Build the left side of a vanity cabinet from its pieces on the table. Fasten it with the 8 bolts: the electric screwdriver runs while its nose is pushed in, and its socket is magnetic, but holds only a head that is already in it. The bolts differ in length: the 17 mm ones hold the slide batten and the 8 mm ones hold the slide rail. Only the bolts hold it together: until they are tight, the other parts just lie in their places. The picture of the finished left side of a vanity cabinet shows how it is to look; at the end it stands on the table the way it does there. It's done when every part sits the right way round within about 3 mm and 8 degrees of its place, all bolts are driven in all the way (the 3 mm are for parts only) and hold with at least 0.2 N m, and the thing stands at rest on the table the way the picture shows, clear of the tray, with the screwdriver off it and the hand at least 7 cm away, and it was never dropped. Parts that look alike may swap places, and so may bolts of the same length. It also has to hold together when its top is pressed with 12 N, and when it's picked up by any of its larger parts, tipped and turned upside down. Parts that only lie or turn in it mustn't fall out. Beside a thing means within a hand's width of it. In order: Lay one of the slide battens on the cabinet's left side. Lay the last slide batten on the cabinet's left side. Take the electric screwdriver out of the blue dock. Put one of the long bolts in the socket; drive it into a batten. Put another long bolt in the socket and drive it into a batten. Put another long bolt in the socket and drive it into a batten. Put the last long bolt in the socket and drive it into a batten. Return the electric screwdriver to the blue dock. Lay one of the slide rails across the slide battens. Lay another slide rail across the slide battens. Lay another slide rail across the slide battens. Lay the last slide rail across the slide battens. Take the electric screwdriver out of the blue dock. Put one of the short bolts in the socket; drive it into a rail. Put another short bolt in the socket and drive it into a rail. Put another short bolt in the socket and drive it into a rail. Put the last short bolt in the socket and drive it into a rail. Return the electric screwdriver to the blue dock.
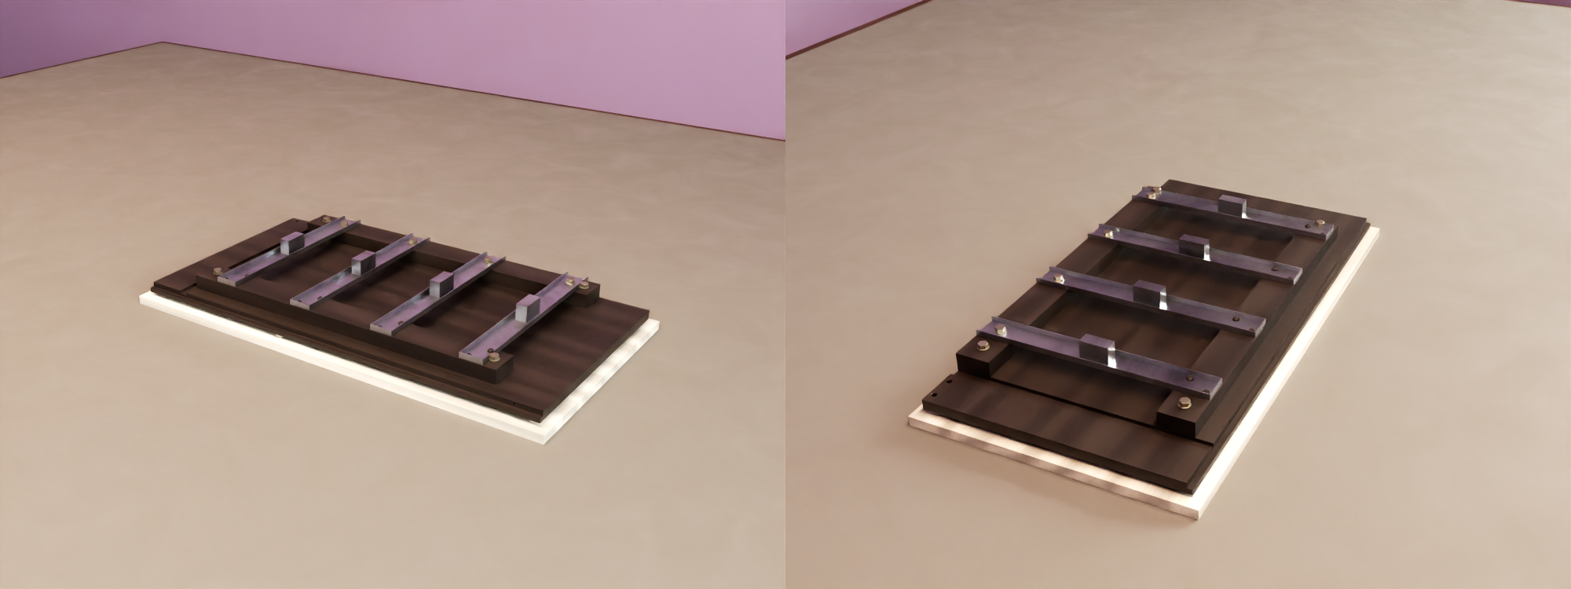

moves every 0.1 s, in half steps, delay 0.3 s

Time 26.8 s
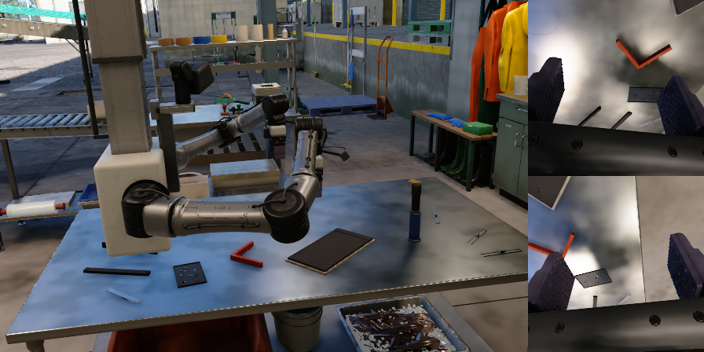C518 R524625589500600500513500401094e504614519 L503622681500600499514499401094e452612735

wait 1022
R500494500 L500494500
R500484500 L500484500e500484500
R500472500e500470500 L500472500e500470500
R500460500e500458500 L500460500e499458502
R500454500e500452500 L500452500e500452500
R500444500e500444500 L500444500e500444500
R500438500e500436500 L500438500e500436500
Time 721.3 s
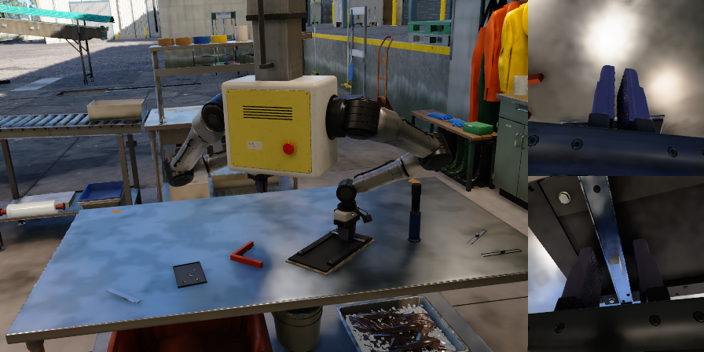C518 R563701668500600500432499427034e631616645 L486670720500600500584500555008e408638699

hold
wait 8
R500496500
R500494500
R502490501
R502488501
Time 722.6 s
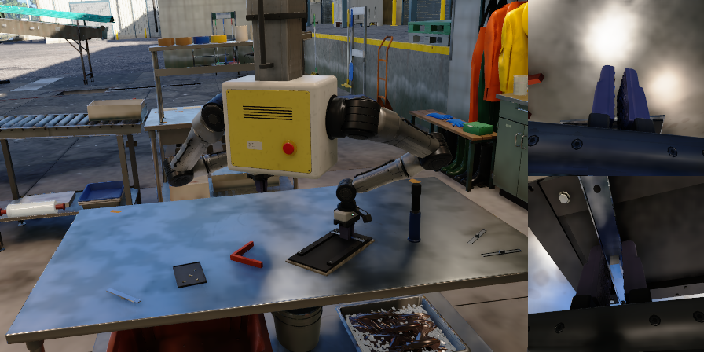C518 R563701668500600499432499427016e631616645 L486670720500600500584500555008e408638699

R500486500
R498488499
R500492500
hold
hold
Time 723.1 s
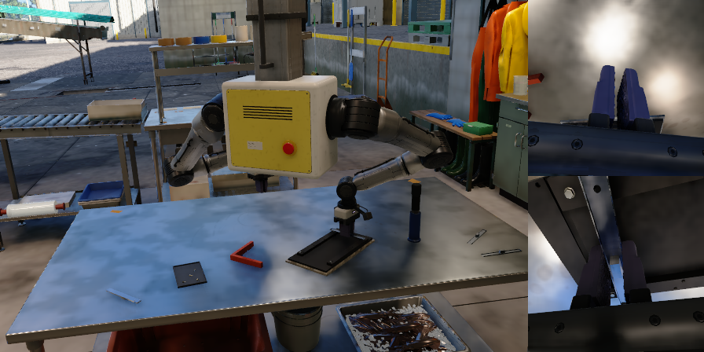C518 R563698669500600500432499427016e632614645 L486670720500600500584500555008e408638699

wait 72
R500502500500498500500
R501506503500494500500
R501512503500494500500
R499514502500496500500
R500514500
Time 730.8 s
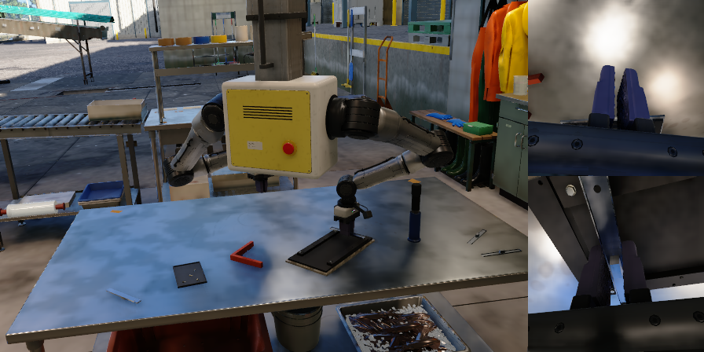C518 R563698668500600499432499426016e632613646 L486670720500600500584500555008e408638699

R500510500
R500506500
R500504500
hold
hold
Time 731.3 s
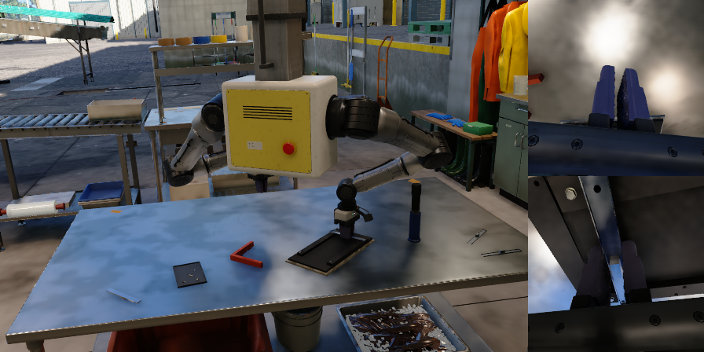C518 R564701669500600499435499424016e631615646 L486670720500600500584500555008e408638699

hold
hold
hold
hold
hold
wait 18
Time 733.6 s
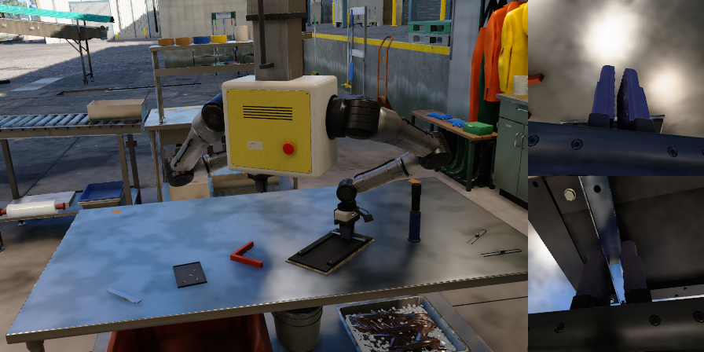C518 R564701669500600500435499424016e631615646 L486670720500600500584500555008e408638699

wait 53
R500502500500500500521
hold
hold
hold
hold
hold
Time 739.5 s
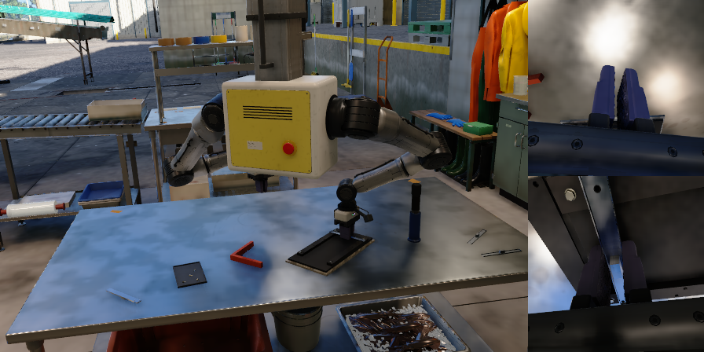C518 R564701669500600500435499424017e631615646 L486670720500600500584500555008e408638699

hold
R500496500
R500492500
R500482500
R500470500
R500456500
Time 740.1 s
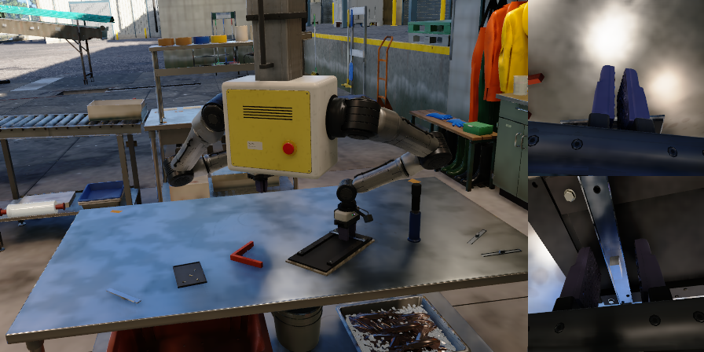C518 R564701669500600500435499424037e631615646 L486670720500600500584500555008e408638699

R500450500
R500458500
R500470500
R500484500
R500494500
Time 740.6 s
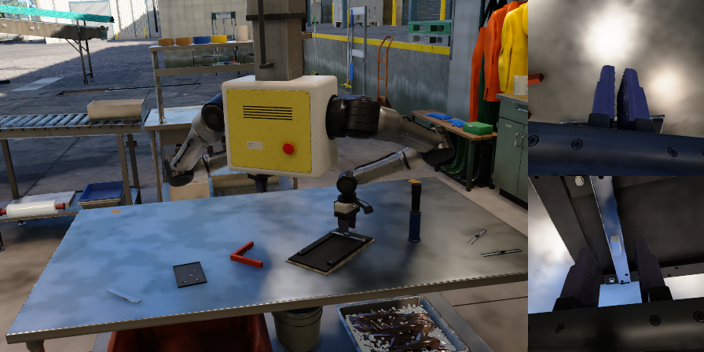C518 R564692669500600500435499424037e634610646 L486670720500600500584500555008e408637699

hold
hold
hold
hold
hold
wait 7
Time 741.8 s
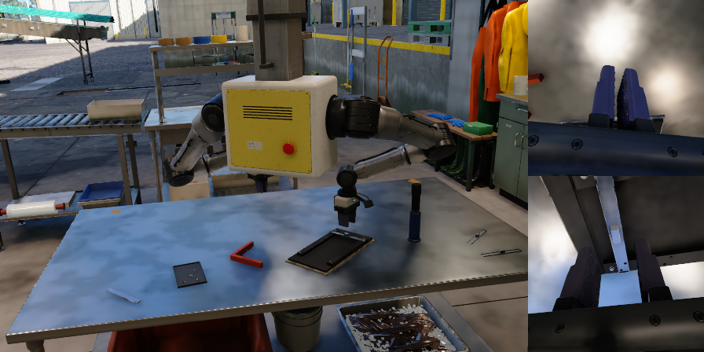C518 R564688669500600500435499424037e635607647 L486670720500600500584500555008e408638699

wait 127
R500496500500500500520
R499482502
R499464502
R500436500
R500414500
R500404500e516448502
R501402498
R507404498500502500500
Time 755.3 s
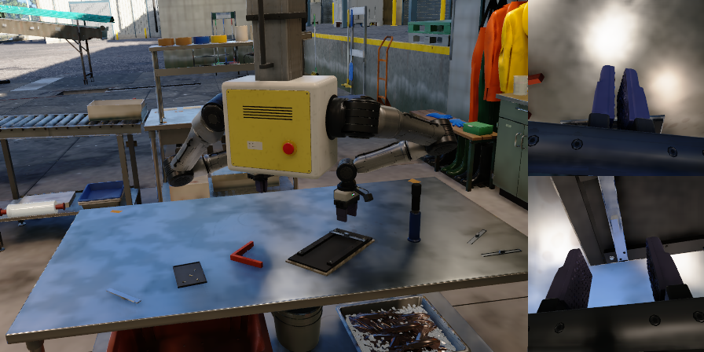C518 R563679669500600500435500424057e636602647 L486670720500600500584500555008e408638699

R517414500500508500500
R538442501498516499500
R558468497498524499500
R571486497500532500500
R578494496500536500500
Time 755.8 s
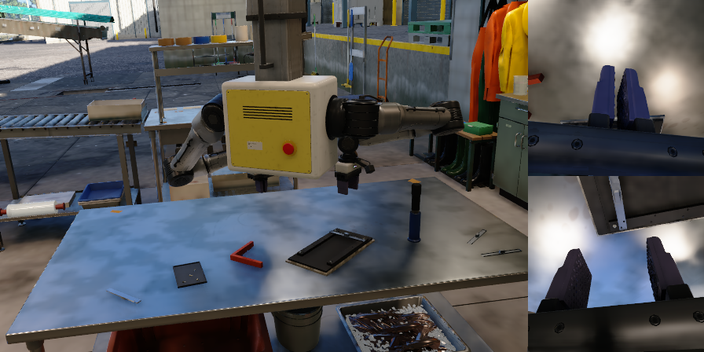C518 R565653669499600500433500426057e641587646 L486670720500600500584500555008e408638699

R582496497500536500500
R582496497500536500500
R580498496498536499500
R579498498499538497500
R579496498501538498500
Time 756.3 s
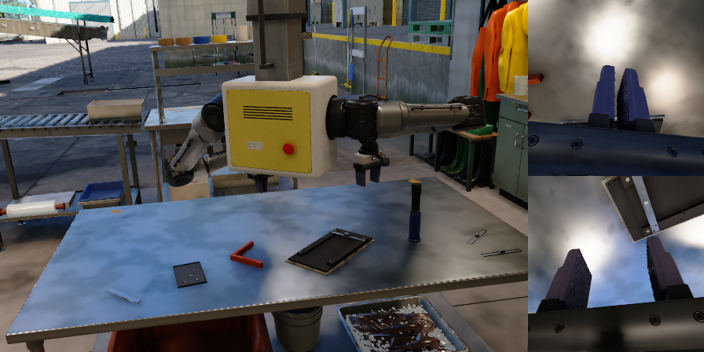C518 R584649668499600500414499449057e651581625 L486670720500600500584500555008e408638699

R580496496500536500500
R580496496500536500500
R580496496500536500500
R582496497501536498500
R582496497501536498500e501490460
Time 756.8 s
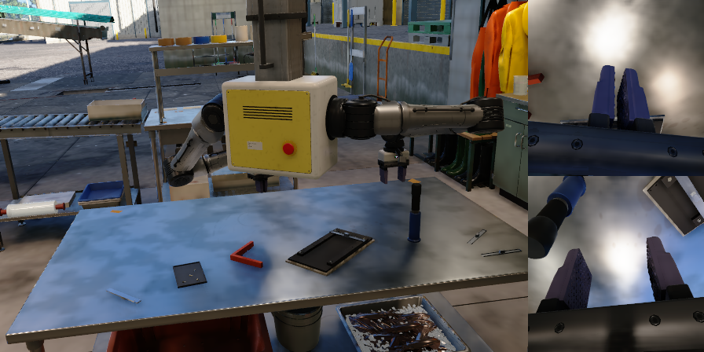C518 R606648667499600500402499482057e655579606 L486670720500600500584500555008e408638699

R581496499500536500500 Le500500500
R581494499500536500500
R581496499500536500500
R580498496498536499500
R580494496499536497500
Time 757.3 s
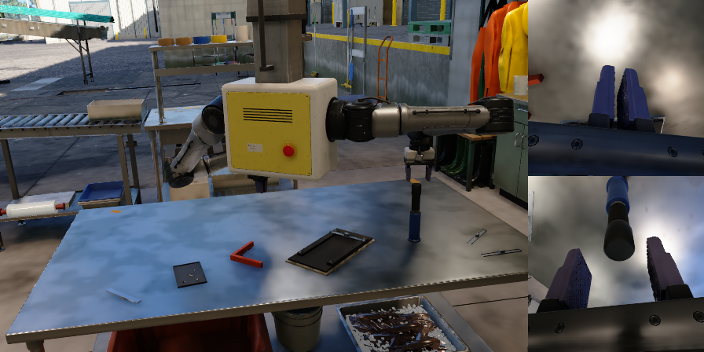C518 R628647666499600500401499516057e656577593 L486670720500600500584500555008e408638699

R582494497501536498500
R580494496500536500500
R577492497501536498500
R566484500501530498500
R551474499500522500500
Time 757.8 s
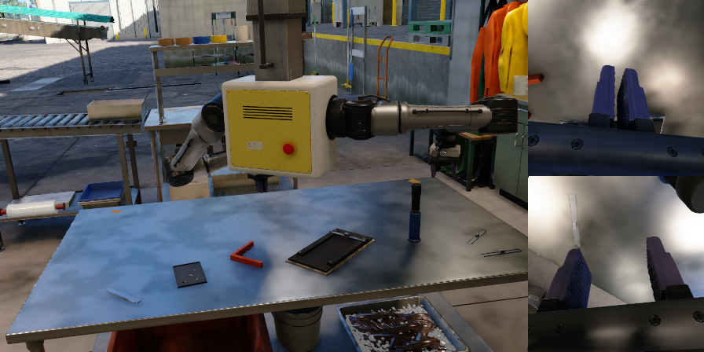C518 R651645666499600500413500549057e655576587 L486670720500600500584500555008e408638699

R530470500500512500500
R511474500
R503486499501502498500
hold
hold
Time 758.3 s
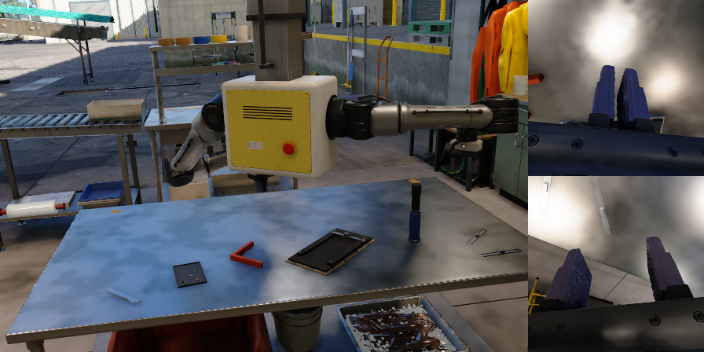C518 R666640665499600500427499568057e655575586 L486670720500600500584500555008e408638699

hold
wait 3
B505494500
B513482500
B520471500
B522467500
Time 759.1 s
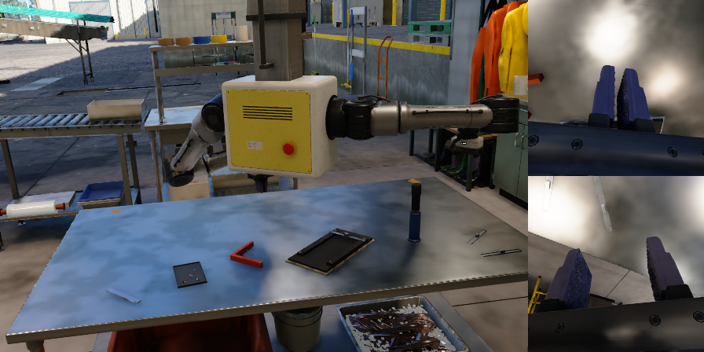C518 R667638665500600500428500569057e655575586 L486670720500600500584500555008e408638699

B519472499
B511484500
hold
hold
hold
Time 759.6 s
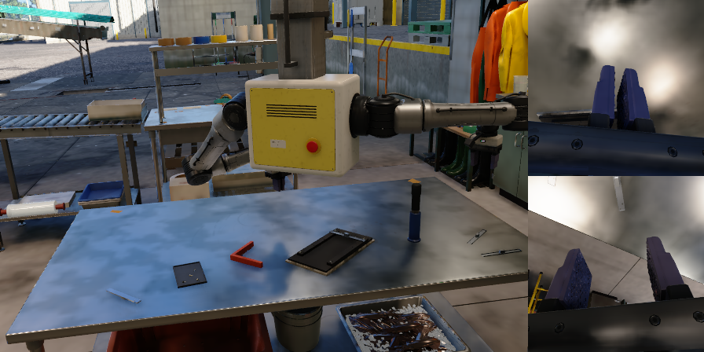C518 R685638667500600500428500569057e671575588 L505670722501600500584500555008e424638701

hold
hold
hold
hold
hold
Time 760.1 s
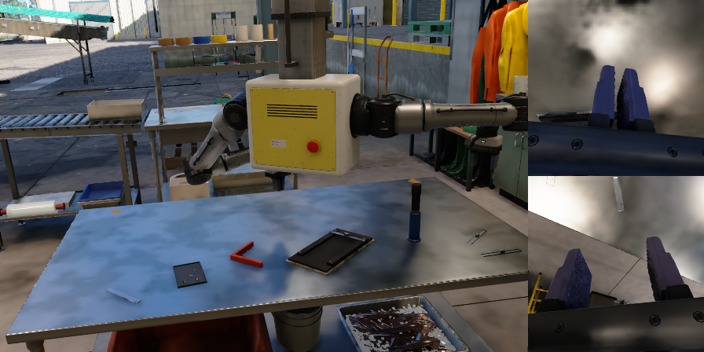C518 R684638668500600500428500569057e673575588 L503670722500600500584500555008e425638701

hold
hold
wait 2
R500506500
R500520500
R500542500
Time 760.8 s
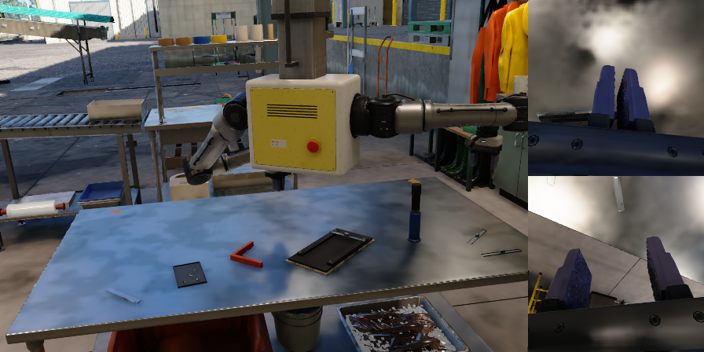C518 R684638668500600500428500569057e673575588 L503670722500600500584500555008e425638701

R501566498
R500582500
R497592501
R497596501
R498596499e500526532
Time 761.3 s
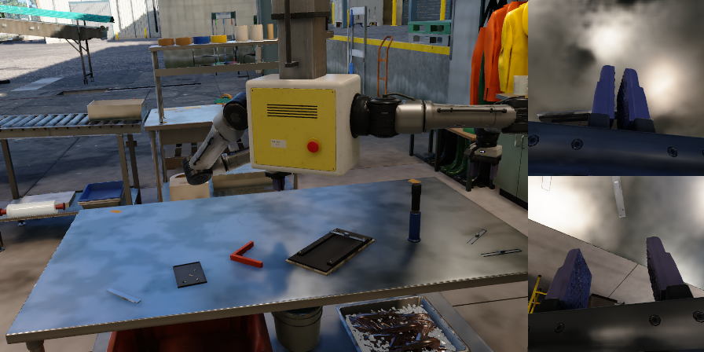C518 R684649667500600500428500569057e673577590 L503670722500600500584500555008e425638701

R500594500
R501592503
R502592501
R500588500
R500576500
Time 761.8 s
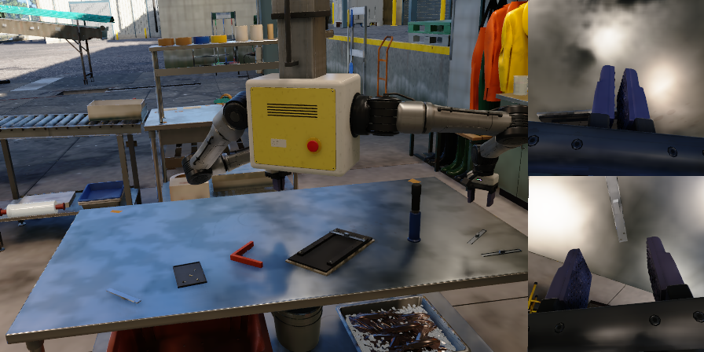C518 R684676668500600500428500569057e673585598 L503670722500600500584500555008e425637701

R500552500
R502530501e496510518
hold
hold
R500500500
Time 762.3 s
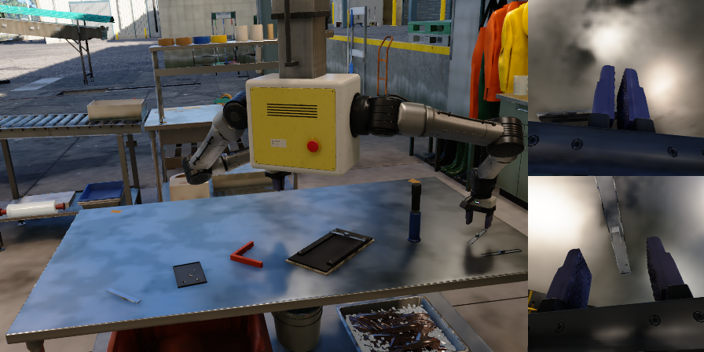C518 R684695668500600500428500569057e671596606 L503670722500600500584500555008e425637701

hold
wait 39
R500502500500500500482
R500510500
R497522501
R497536501
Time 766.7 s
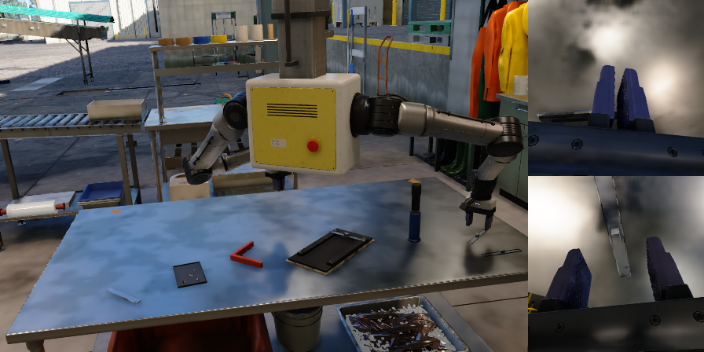C518 R684696668500600500428500569057e670596608 L503670722500600500584500555008e425637701

R499540502
R500534500498500499500
R500522500
R501514498
hold
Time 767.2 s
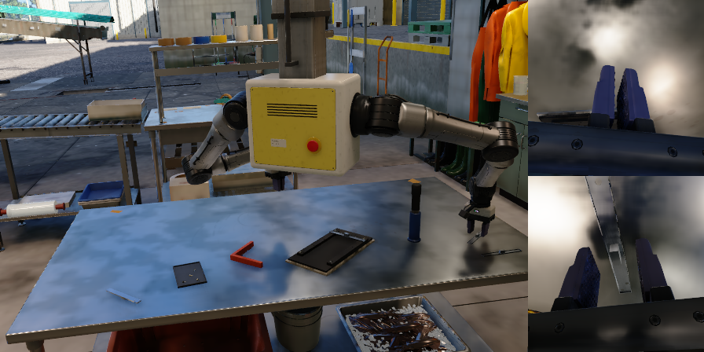C518 R684704668500600500428500569039e669601611 L503670722500600500584500555008e425637701

R500502500
R500502500500500500462
hold
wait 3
R503500499500500500500
R503500499
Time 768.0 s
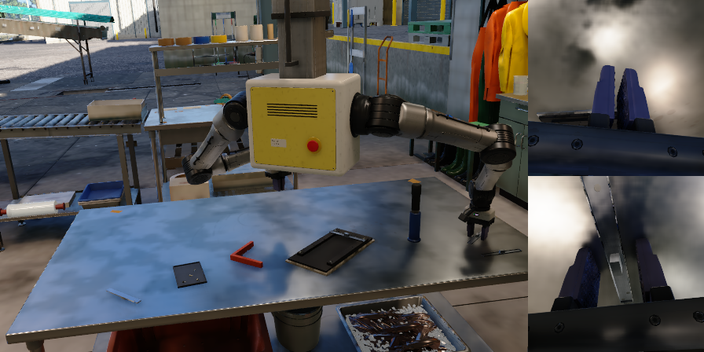C518 R684706668500600500428500569039e668603612 L503670722500600500584500555008e425637701

hold
hold
hold
hold
hold
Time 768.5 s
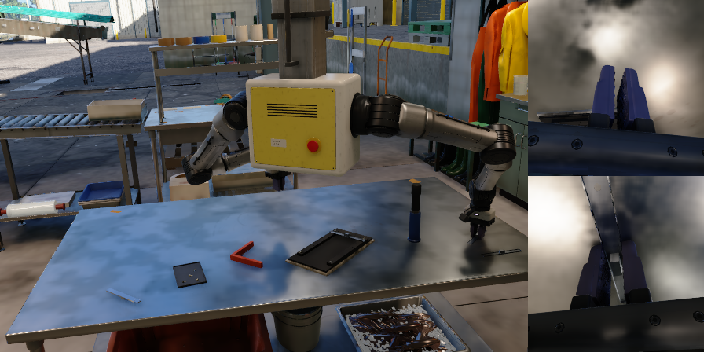C518 R684706668500600500428500569016e668603612 L503670722500600500584500555008e425637701

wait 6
R500498500
R500490500
R500478500
R500464500
R503450499
R502436501
R500424500e514454473
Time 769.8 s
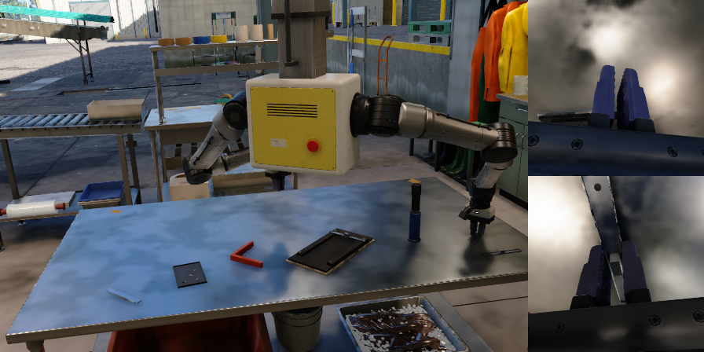C518 R684703668500600500427500569016e669602611 L503670722500600500584500555008e425637701

R500412500
R500404500
R500402500
R501402498
R501402498
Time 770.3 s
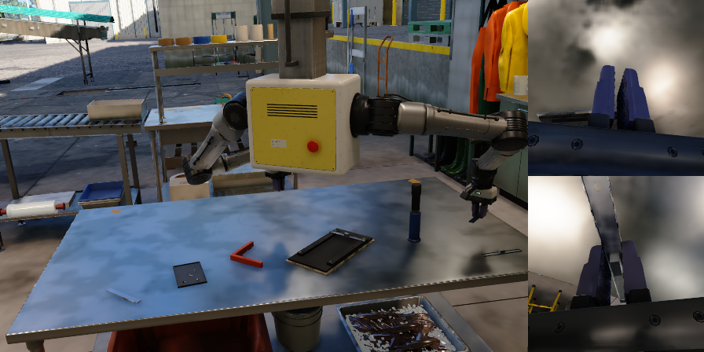C518 R684683668500600500428500569016e672591604 L503670722500600500584500555008e425637701

R496404499500498500500
R487416502500494500500
R474436501499488502500e500476483
R453462502499478502500 Le500502500
R437482503500468500500e501492496
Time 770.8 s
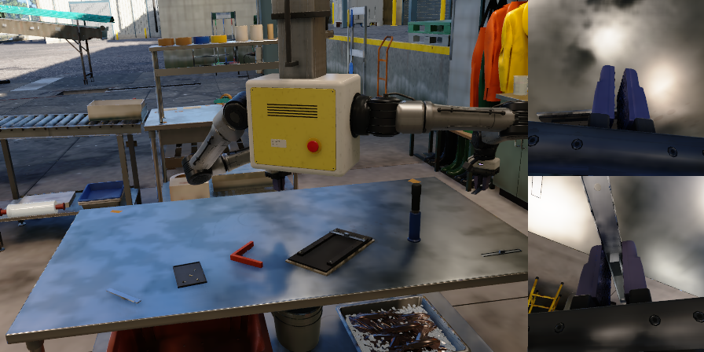C518 R684656668501600500427500568016e673581593 L503670722500600500584500555008e425637701

R429494503500464500500
R428494505500464500500
R427498502499464502500
R427498502499464502500
R425496501500464500500
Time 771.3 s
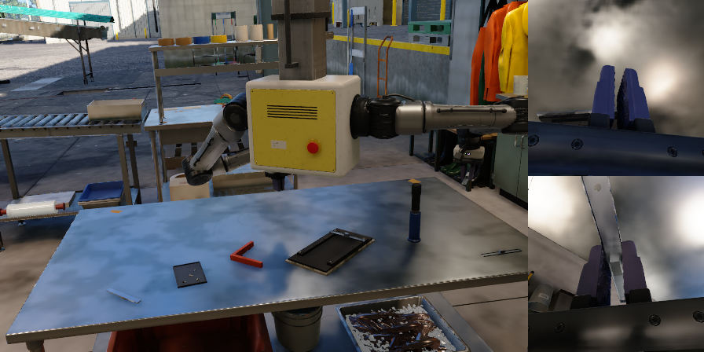C518 R669648668500600500412500547016e673578590 L503670722500600500584500555008e425638701

R425496503500464500500
R426496506499464502500
R427496504499464502500e501496532
R425496503500464500500
R427496504500464500500
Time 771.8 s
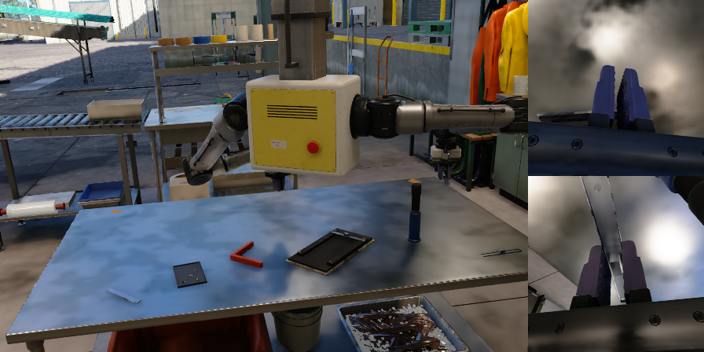C518 R648648669500600500401500514016e673578594 L503670722500600500584500555008e425638701

R427498504500464500500
R428498505500464500500
R427498504499464502500
R427496504499464502500
R427496504500464500500
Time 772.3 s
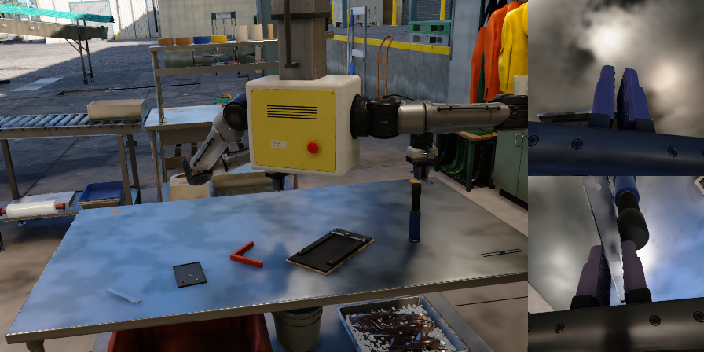C518 R628647670501600500402501480016e673578604 L503670722500600500584500555008e425638701

R427496502500464500500
R425496501500464500500e484498571
R425496501500464500500
R425496503499464502500
R425498503499464502500
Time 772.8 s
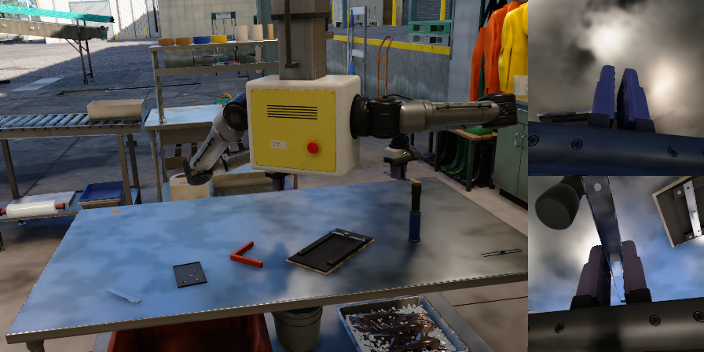C518 R608646671500600500415500448016e671579620 L503670722500600500584500555008e425638701

R425498503500466500500
R429492503500466500500
R442482503500470500500
R459474503500478500500
R476470502499488502500
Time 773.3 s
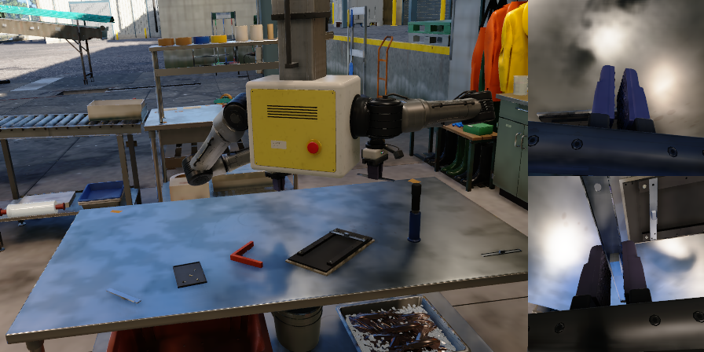C518 R587645671500600500437500422016e663580642 L503670722500600500584500555008e425638702

R491474501
R498486499
hold
hold
hold
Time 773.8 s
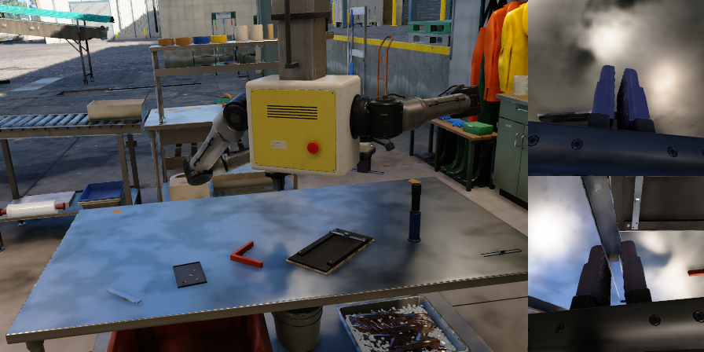C518 R579638672500600500449500414016e657577652 L503670722500600500584500555008e425638702

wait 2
B499501499
B495508494
B487519484
B478531473
B471540465
B467543462
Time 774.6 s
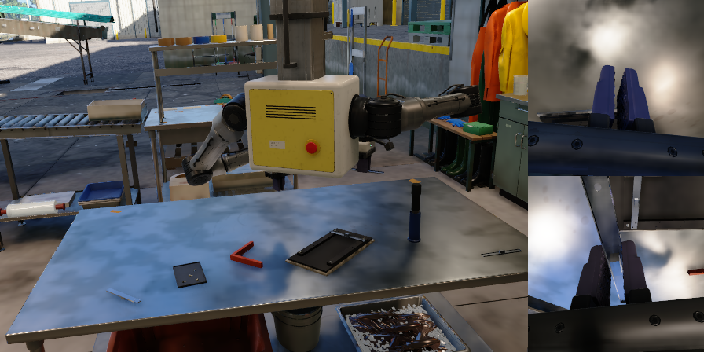C518 R578638671500600500447500415016e656577651 L503670722501600500584500554008e425638702

B468541464
B472534469
B478523477
B489511488
hold
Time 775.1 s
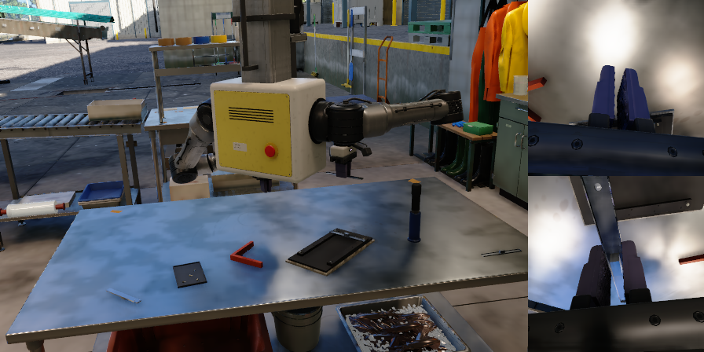C518 R557638659500600500437500422016e634577631 L489670720500600500591500542008e411638710

hold
hold
hold
hold
hold
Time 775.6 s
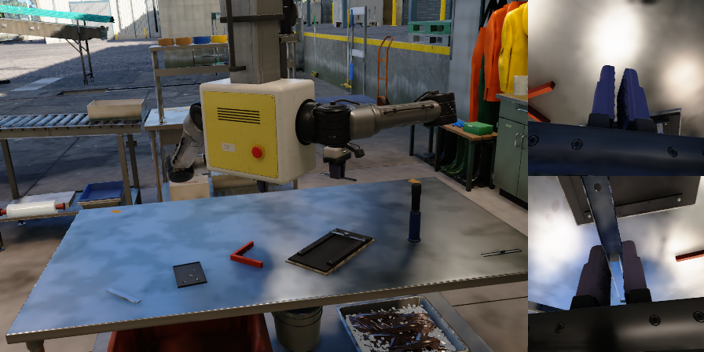C518 R553638657500600500434500424016e626577623 L487669720500600500592500539008e406638712

hold
hold
hold
hold
hold
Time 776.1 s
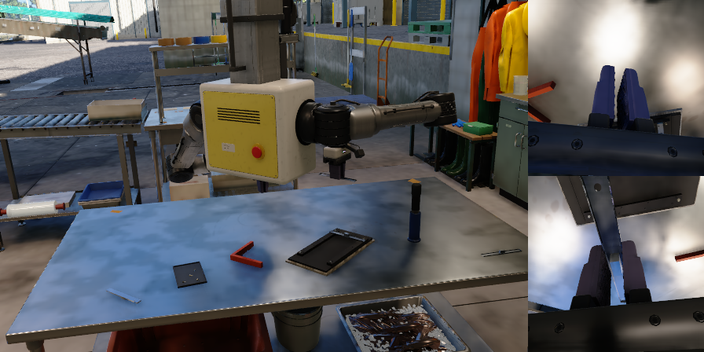C518 R553638657500600500434500424016e626577623 L487670719500600500592500540008e407638712

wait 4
R500508500
R500522500
R500544500
R500564500
R500578500
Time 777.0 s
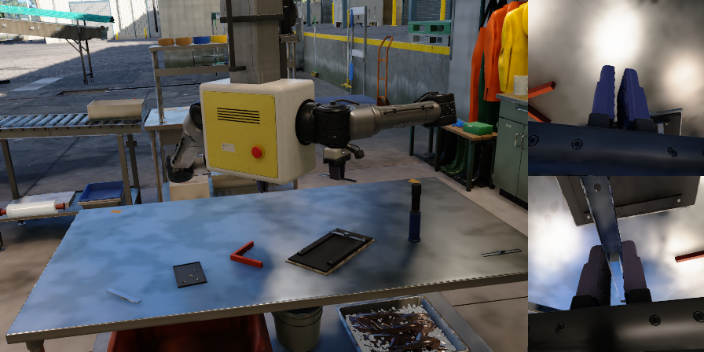C518 R553639657500600500434500424016e626577624 L487670719500600500592500539008e407638712

R500584500
R500588500
R500588500
R500588500
R500588500
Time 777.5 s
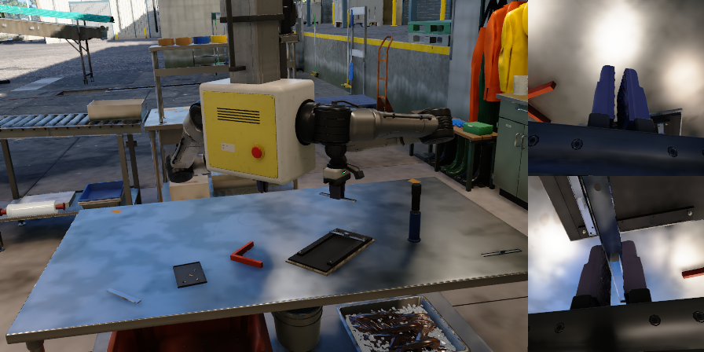C518 R553659657500600499434499424015e625589624 L487670719500600500592500539008e407638712

R501586498
R501580498
R500562500
R499540502
R501520503
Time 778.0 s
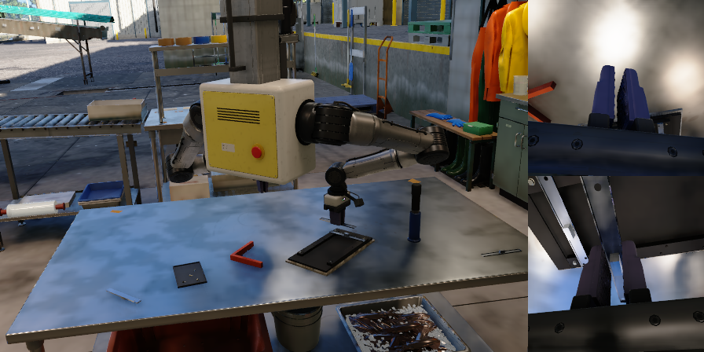C518 R553683656500600499435499424015e621604623 L487670719500600500592500539008e407638712

R502506501
hold
hold
R500500500
hold
hold
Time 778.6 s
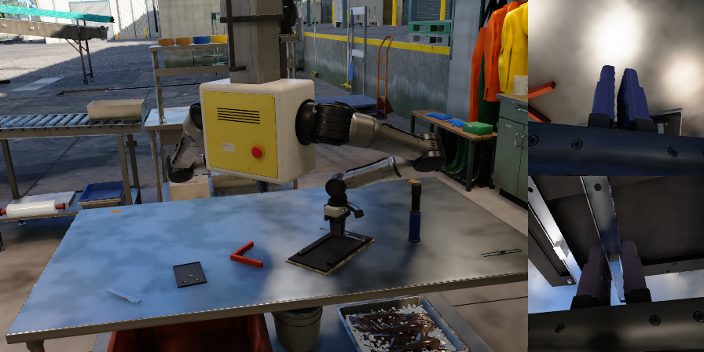C518 R553691657500600500434500424015e619610623 L487670719500600500592500539008e407638712

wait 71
R500508500
R500518500
R498528499
R497532501
R497528501500498500500
R500520500
R502512501
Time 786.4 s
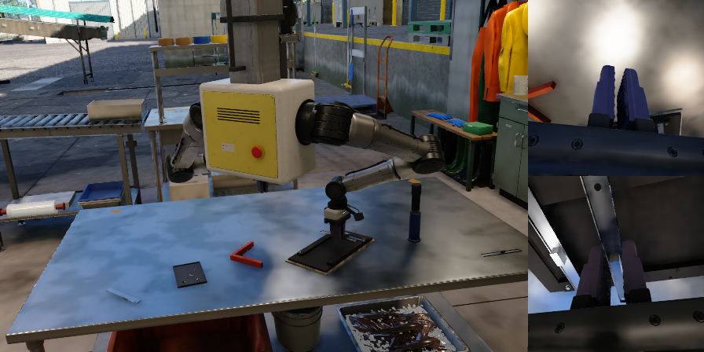C518 R553695657500600500434500424015e618612623 L487670719500600500592500539008e407638712

R502508501
R500504500
R500504500
hold
hold
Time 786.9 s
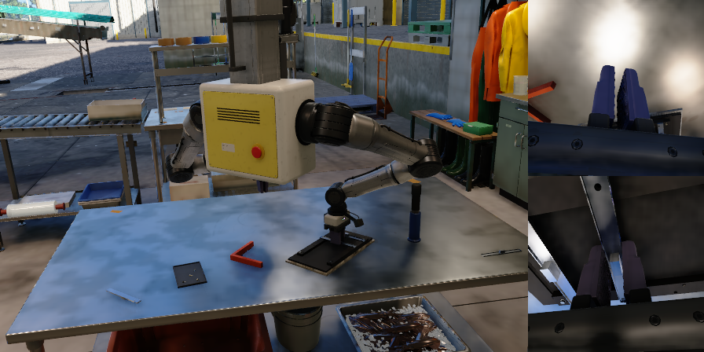C518 R553700657500600500435500424015e617615624 L487670719500600500592500539008e407638712

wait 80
R498502499
hold
hold
R498502499499502502500
hold
hold
hold
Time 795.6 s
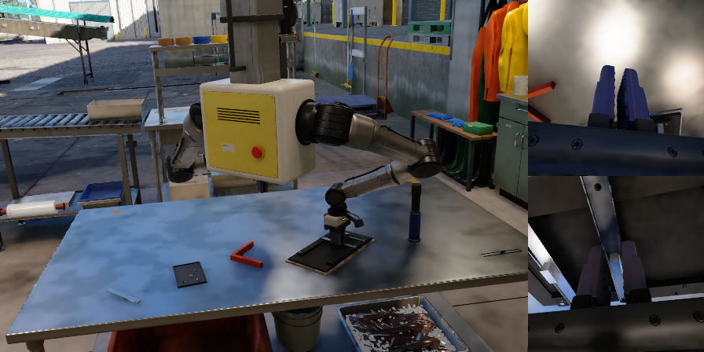C518 R553700657500600500435500424015e617615624 L487670719500600500592500539008e407638712

hold
hold
hold
hold
hold
hold
R498502499500500500500
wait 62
